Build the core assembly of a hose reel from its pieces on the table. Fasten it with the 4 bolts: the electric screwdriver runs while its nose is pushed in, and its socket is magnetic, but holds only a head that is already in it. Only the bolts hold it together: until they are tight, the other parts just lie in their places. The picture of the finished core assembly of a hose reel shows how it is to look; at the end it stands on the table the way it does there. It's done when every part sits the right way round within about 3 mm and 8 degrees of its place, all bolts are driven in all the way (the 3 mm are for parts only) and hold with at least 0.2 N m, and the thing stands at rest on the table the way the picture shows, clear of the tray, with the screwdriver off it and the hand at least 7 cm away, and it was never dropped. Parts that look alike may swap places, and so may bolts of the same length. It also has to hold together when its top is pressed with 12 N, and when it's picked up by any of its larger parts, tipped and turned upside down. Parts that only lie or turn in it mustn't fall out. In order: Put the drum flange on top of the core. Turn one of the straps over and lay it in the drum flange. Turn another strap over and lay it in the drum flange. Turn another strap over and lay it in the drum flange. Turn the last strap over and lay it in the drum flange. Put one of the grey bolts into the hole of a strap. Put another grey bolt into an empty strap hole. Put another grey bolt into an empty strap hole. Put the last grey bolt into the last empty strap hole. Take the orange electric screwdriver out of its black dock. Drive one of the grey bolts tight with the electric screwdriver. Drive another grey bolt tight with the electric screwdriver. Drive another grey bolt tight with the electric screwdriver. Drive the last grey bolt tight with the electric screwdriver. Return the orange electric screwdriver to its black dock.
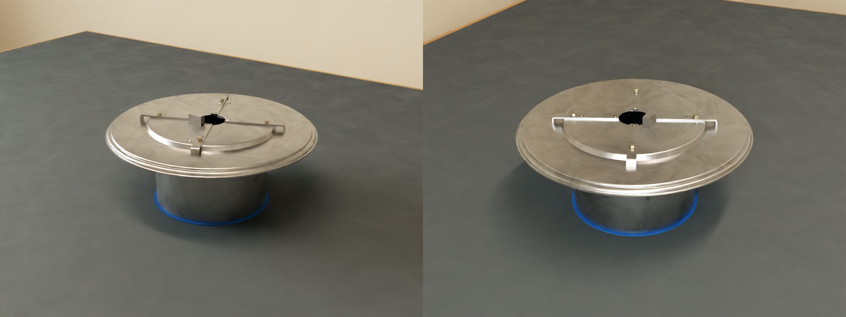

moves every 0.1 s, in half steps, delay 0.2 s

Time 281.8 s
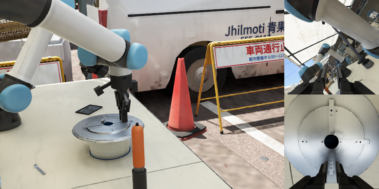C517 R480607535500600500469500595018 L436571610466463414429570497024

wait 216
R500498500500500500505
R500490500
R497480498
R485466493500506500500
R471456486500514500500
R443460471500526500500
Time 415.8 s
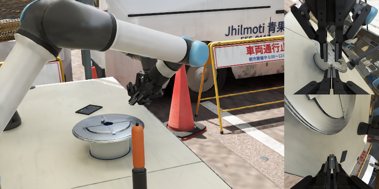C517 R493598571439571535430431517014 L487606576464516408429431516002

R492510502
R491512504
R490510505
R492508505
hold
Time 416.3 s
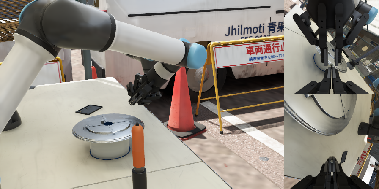C517 R491600572439571535430431517014 L487606576464516408429431516002

hold
R500500500500500500485
hold
hold
hold
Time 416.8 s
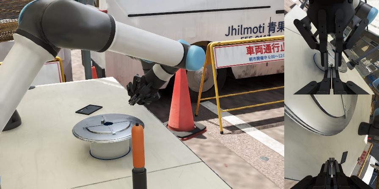C517 R490602572439571535430431517011 L487606576464516408429431516002

hold
L500500500
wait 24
L500500500500500500514
L500500500500500500508
hold
hold
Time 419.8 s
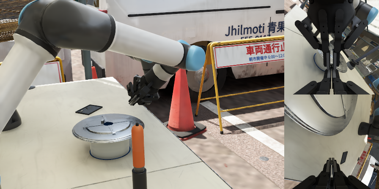C517 R490602572439571535430431517005 L487606576464516408429431516013

R500498500 L501500503
R503494495 L499502509
R505488489499498497500 L496504521501502498500
R495482478498494489500 L486508541508506491500
R479480465495490478500 L475512558514510483500
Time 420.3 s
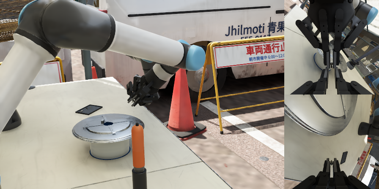C517 R490601572439571535430431517005 L487606576464516408429431516014

R455480455492486464500 L460516567523514475500
R433484445488482452500 L449518572532518468496
R420488440489482443500 L442516577540518464500
R416496439491486440500 L439518577544518464500
R418502446493490444500 L434522581550518466500
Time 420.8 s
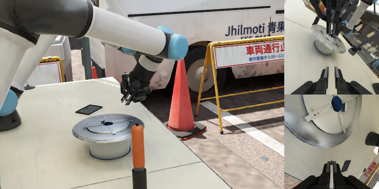C517 R481596561456586526413452511005 L478610592459537417419443514009

R429508455496492450500 L432524585555516466500
R452518467498496466500 L435522580555512469500
R474524481498498480500 L437518576556508472500
R488524492498498492500 L434516581558506473500
R496516500499500497500 L432516587561502475500
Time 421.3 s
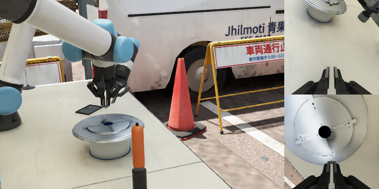C517 R463598548497598520400497503005 L460616614468579449406465506010

L433514583560498477500
R498504499 L437512576557496477500
L440514571555494481500
L448520564550494485500
L458526551538494489500
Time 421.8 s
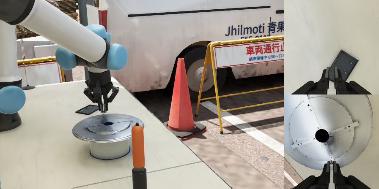C517 R461602547501598519400500503005 L442620637488599497401488493010

L470528536527494491500
L484526518
L494518506507500500500
L500510500
hold
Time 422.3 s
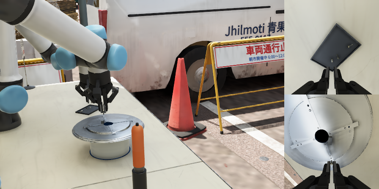C517 R461602547501598519400500503005 L432626649497597525401500485010

L500500500
hold
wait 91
R502504501
R502508501
R502510501
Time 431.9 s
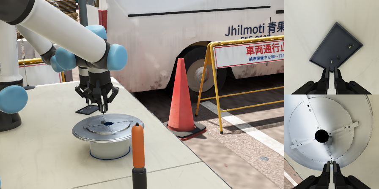C517 R461602547501598519400500503005 L432628649496596527401500486010

R502510501
R500508500
R500506500
R500504500
R500504500
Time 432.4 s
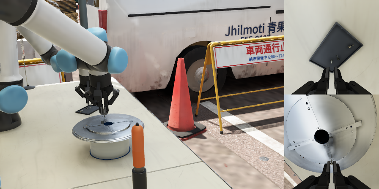C517 R461604547501598519400500503005 L432628649496596527401500486010

hold
hold
R502500501
R501500503
R499500502
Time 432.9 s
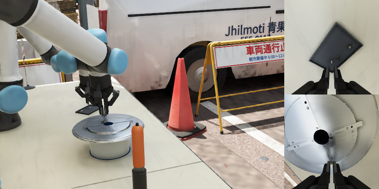C517 R461605547501598519400500503005 L432628649496596527401500486010

R497498501
R498498499
hold
hold
R501500498
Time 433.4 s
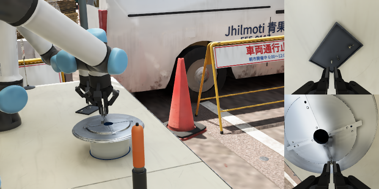C517 R461605547501598519400500503005 L432628649496596527401500486010

hold
R499500502
R499504502
R499506502
R500506500
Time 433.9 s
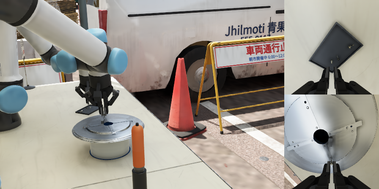C517 R461605547501598519400500503005 L432628649496596527401500486010

R501504498
hold
hold
hold
hold
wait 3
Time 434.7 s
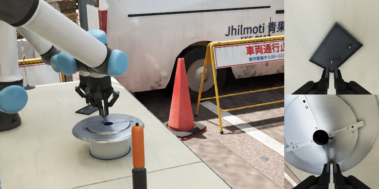C517 R461606547501598519400500503005 L432628649496596527401500486010

hold
hold
R500500500500500500514
R500500500500500500509
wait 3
R502498501
R501494503
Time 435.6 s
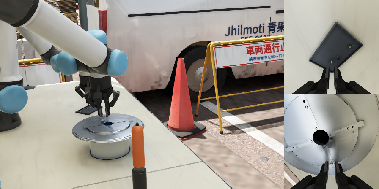C517 R461606547501598519400500503015 L432628649496596527401500486010

R501486503
R500478500
R500480500
R500486500
R500492500
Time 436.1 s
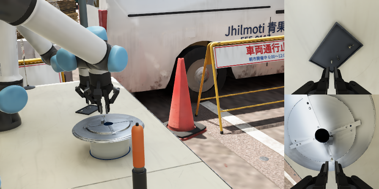C517 R462602547501598519400500503015 L432628649496596527401500486010

hold
hold
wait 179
L500504500500496500500
L499510497500494500500
L499510497500492500500
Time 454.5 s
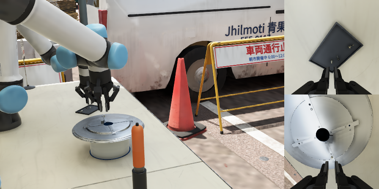C517 R462601547501598519400500503015 L432628649496596527401500485010

L501510498
L500510500498496499500
L498508499
L498506499500500500500
L500504500
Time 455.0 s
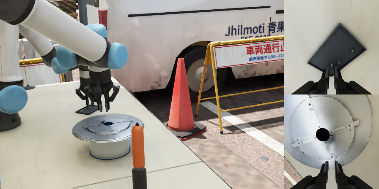C517 R462601547501598519400500503015 L432630648495597526402500480010

L500504500
L500504500
L500504500
L500500500
hold
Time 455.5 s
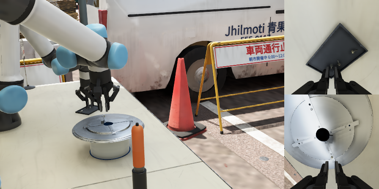C517 R462601547501598519400500503015 L432631648495596526402500480010

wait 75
L500500500500500500490
hold
hold
hold
hold
hold
hold
hold
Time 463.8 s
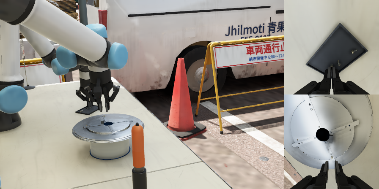C517 R462601547501598519400500503015 L432632648495596526402500480002

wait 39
L500494500
L499486497
L506476490493504503500
L514466478485508505500
L525464457473514509500
L537466438461518513500
